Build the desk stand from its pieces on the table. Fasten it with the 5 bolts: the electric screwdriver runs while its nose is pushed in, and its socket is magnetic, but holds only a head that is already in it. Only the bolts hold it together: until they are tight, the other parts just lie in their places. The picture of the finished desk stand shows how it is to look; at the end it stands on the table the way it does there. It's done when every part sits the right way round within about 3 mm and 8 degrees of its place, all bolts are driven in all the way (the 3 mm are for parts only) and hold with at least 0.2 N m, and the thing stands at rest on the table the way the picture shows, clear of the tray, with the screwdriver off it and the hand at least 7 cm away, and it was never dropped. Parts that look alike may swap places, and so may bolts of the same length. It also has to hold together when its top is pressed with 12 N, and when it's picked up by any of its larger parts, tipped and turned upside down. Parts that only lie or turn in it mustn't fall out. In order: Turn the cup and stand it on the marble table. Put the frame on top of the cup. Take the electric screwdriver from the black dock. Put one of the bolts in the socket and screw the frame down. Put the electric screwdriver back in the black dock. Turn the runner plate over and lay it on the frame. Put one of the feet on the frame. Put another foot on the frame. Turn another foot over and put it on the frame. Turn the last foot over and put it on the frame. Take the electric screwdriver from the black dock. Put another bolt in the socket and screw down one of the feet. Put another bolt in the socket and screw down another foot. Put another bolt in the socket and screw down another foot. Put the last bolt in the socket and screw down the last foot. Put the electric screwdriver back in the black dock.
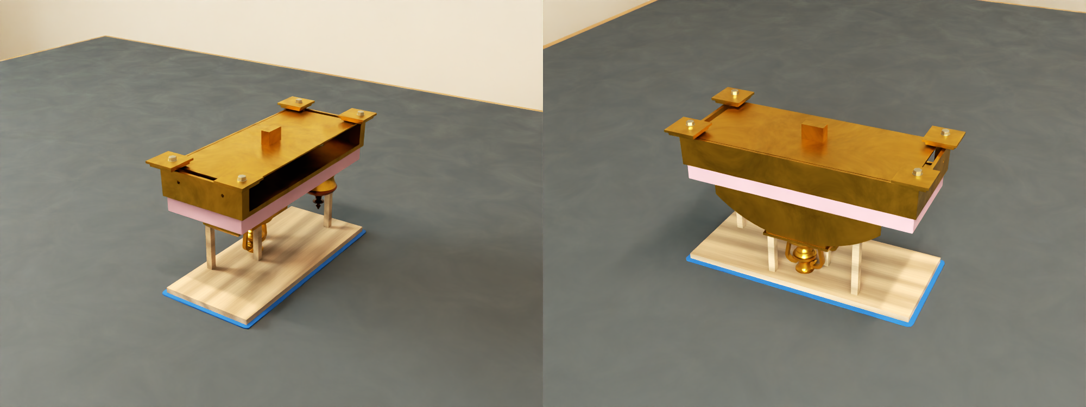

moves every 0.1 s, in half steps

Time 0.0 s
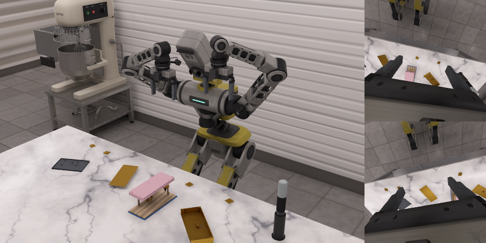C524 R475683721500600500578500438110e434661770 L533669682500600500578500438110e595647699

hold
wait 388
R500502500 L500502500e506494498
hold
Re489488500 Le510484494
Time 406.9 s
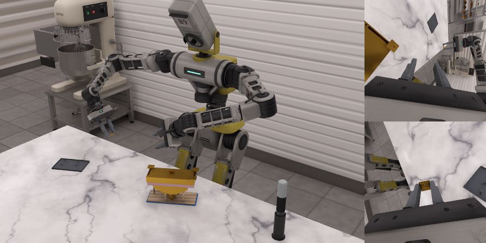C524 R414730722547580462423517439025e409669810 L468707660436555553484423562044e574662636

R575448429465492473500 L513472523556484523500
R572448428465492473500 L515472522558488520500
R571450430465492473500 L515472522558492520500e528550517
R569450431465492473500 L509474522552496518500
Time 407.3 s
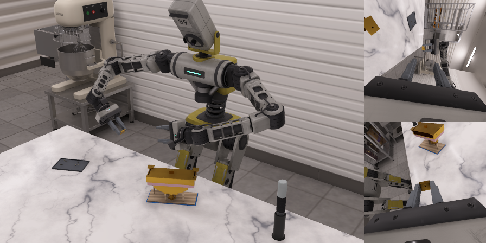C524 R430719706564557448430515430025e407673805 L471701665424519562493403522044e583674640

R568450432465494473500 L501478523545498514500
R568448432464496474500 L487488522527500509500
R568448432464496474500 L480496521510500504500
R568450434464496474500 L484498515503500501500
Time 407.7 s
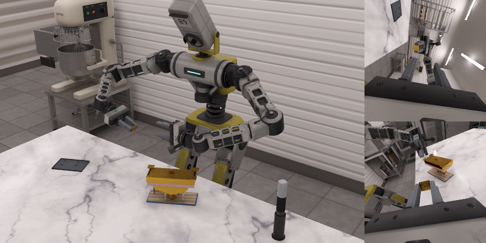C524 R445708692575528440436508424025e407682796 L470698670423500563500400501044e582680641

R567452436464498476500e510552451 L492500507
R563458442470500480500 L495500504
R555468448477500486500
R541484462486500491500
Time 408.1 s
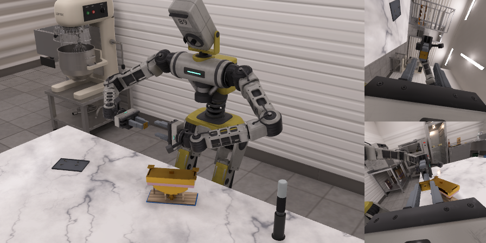C524 R458699679578503437437501422025e410692785 L468698671423500563500400500044e581681641

R527494476
R516500487
R510500494
hold
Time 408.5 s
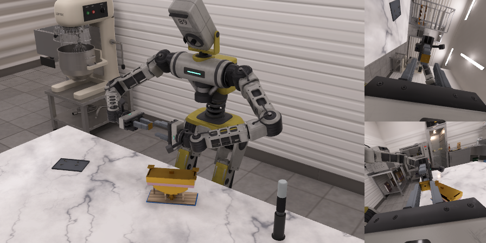C524 R462698675578500437437500422025e411695781 L468698671423500563500400500044e581681641

R502500499
hold
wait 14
L496500501
L488500507502498499500
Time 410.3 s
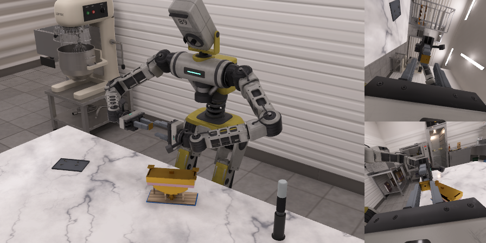C524 R463698675578500437437500422025e411695781 L468698671423500563500400500044e581681641

L478500515502496499500
L475502519502496499500
L477502518
L486500512
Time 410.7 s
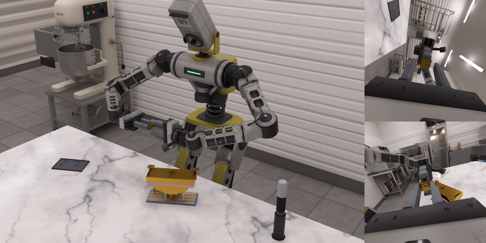C524 R463698675578500437437500422025e411695781 L463698675421500562500400499044e577683641

L492498507
hold
L497500503
L498500501500500500460
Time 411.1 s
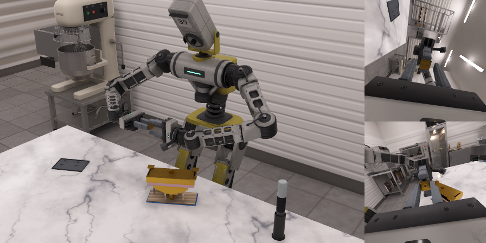C524 R463698675578500437437500422025e411695781 L462698676421500562500400499044e576683641

L500500500500500500460
L500500500500500500460
L500500500500500500490
L500500500500500500490
L500500500500500500490
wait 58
R500500500500500500519
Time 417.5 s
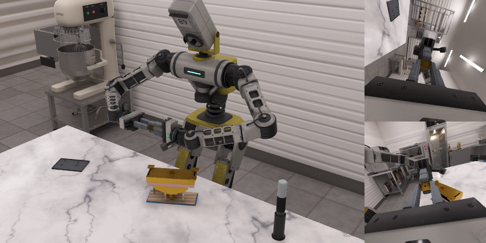C524 R463698675578500437437500422025e411695781 L462698676421500562500400499025e576683641

hold
hold
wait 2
R495500504
R488500509 L502500499
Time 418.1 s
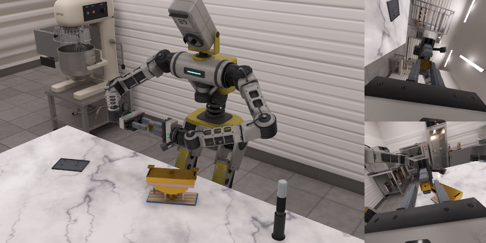C524 R462698675578500437437500422044e411695781 L462698676421500562500400499025e576683641

R481500516 L505500496
R476500520 L508500493
R479500517 L512500491
R484498513 L512500491
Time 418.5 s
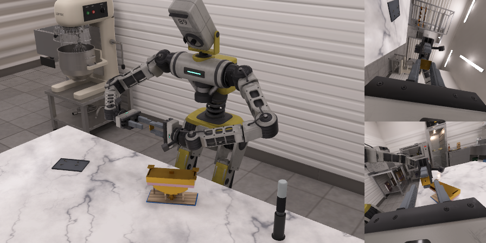C524 R458698679578500437437500422044e410694785 L463698674421500562500400499025e577683641

R491492506 L506504489492500497500
R496488501 L500510483481500495500
R500490500 L496518474468502489500
R500492500 L495524465455504486500
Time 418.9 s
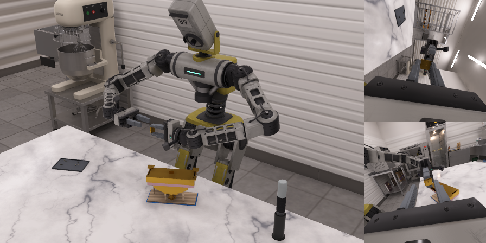C524 R457696680578500437437500422044e410693786 L464700671422511561496401513025e577678639

R500494500 L494528459448508482500
L493530455444510479500
L494532453444512477500
L494530453444516477500e455428490
